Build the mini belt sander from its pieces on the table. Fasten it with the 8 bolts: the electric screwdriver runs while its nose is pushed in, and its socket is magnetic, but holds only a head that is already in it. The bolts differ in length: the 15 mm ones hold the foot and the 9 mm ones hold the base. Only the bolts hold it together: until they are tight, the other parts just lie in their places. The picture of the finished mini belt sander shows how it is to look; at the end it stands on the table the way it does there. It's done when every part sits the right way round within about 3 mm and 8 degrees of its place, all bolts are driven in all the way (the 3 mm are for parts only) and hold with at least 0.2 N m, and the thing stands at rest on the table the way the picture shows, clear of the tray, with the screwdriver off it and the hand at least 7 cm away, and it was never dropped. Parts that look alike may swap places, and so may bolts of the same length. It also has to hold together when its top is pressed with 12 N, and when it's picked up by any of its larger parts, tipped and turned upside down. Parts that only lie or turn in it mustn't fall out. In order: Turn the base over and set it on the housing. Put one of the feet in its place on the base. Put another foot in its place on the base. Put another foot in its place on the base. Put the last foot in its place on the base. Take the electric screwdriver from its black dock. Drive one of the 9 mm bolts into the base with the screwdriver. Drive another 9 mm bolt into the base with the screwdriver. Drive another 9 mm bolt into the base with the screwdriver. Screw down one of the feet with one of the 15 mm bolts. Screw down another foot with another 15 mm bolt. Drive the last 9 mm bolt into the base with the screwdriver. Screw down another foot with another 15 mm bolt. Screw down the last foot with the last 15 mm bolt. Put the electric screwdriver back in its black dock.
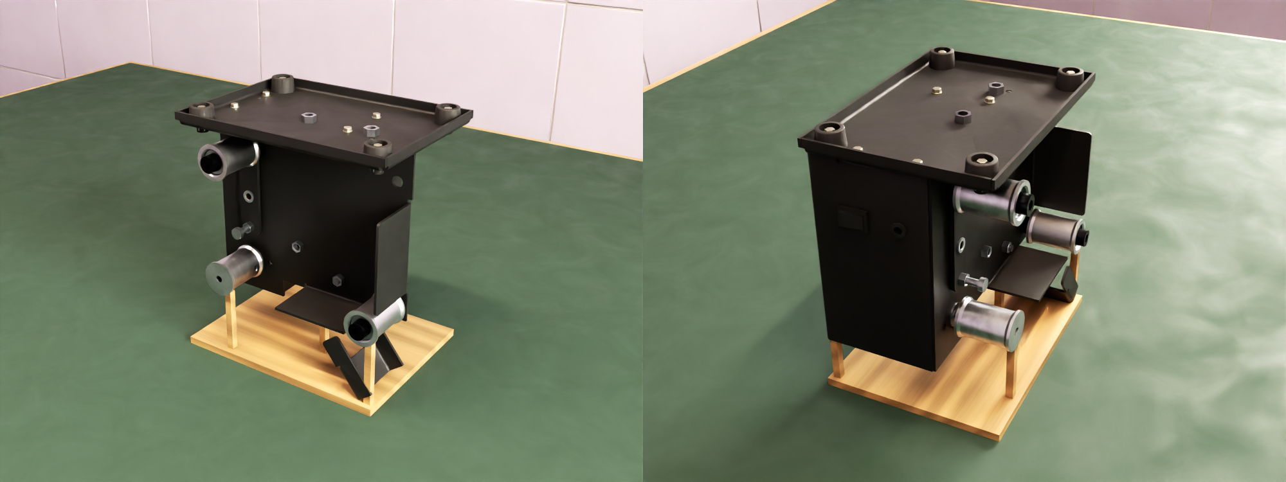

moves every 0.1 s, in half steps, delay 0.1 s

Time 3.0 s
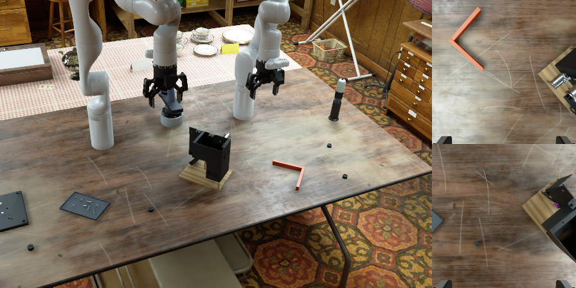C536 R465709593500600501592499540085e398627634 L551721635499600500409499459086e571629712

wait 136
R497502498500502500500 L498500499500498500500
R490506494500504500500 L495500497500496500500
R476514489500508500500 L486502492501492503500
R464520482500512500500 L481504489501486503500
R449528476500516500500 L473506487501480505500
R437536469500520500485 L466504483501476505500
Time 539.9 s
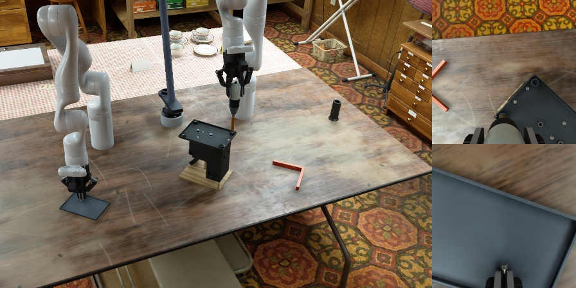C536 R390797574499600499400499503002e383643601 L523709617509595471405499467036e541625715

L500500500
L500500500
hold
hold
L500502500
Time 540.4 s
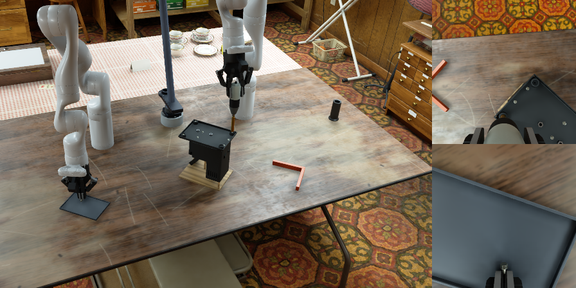C536 R390797574499600499400499503002e383643601 L523709617509595471405499468036e541625715

L500504500
L500508500
L500510500
L500512500
hold
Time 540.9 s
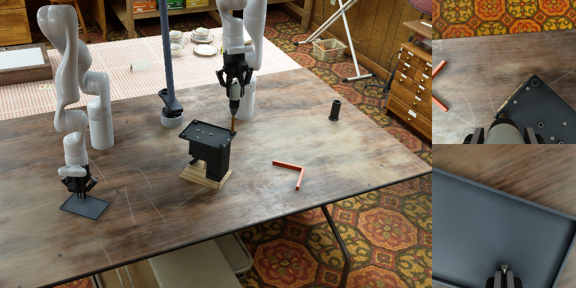C536 R390797574499600499400499503002e383643601 L523710617509595471405499467036e541625715

L500512500
hold
hold
hold
hold
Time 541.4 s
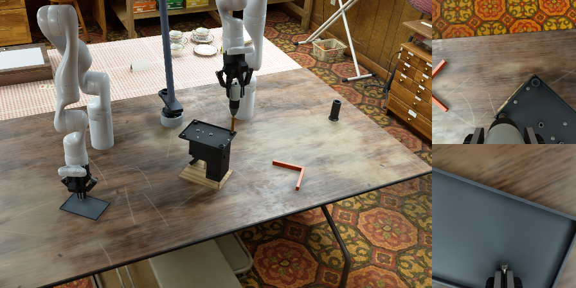C536 R390797574499600499400499503002e383643601 L523710617509595471405499467036e541625715

hold
hold
hold
L500510500
hold
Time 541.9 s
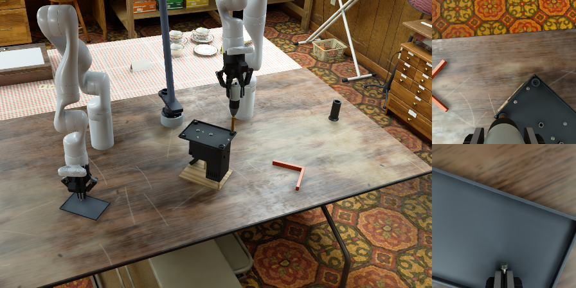C536 R390797574499600499400499503002e383643601 L523710617509595471405499467036e541625715

hold
hold
hold
hold
hold
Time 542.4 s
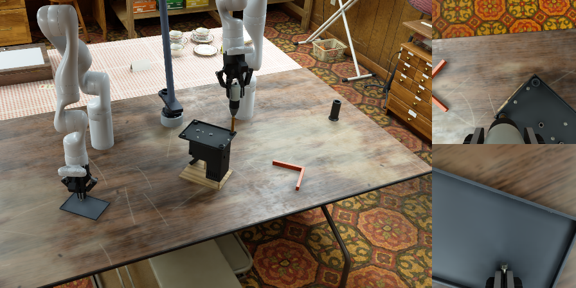C536 R390797574499600499400499503002e383643601 L523710617509595471405499467036e541625715

hold
hold
hold
hold
hold
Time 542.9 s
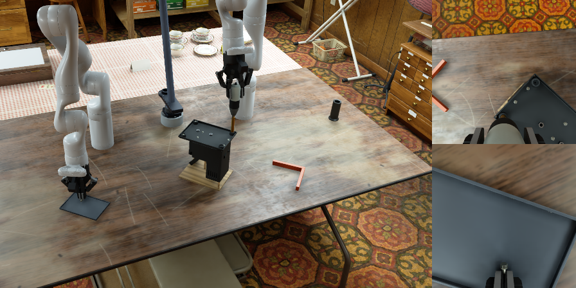C536 R390797574499600499400499503002e383643601 L523710617509595471405499467036e541625715

L500510500
hold
hold
L500510500
hold
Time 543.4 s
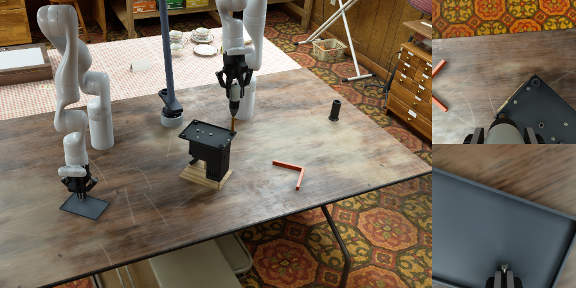C536 R390797574499600499400499503002e383643601 L523710617509595471405499467036e541625715

L500510500
L500510500
hold
L500510500
hold
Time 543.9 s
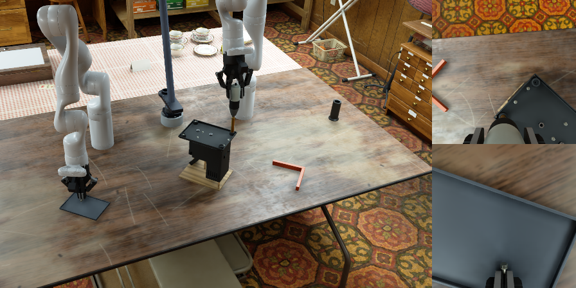C536 R390797574499600499400499503002e383643601 L523711617509595471405499467036e541625715

hold
L500510500
hold
L503510499
hold
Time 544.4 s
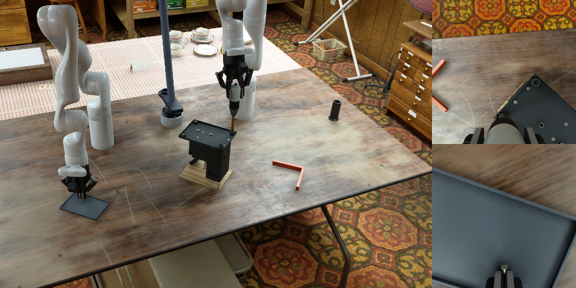C536 R390797574499600499400499503002e383643601 L523711617509595471405499468036e541625715

hold
L500510500
hold
hold
hold
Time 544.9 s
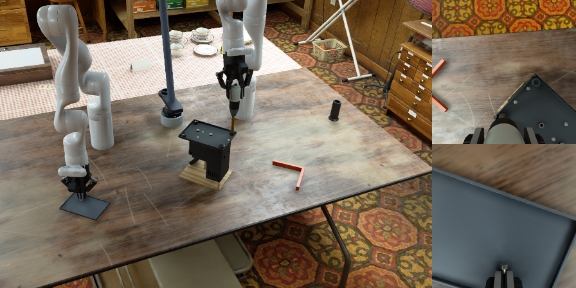C536 R390797574499600499400499503002e383643601 L523711617509595471405499467036e541625715

hold
L500510500
hold
hold
hold
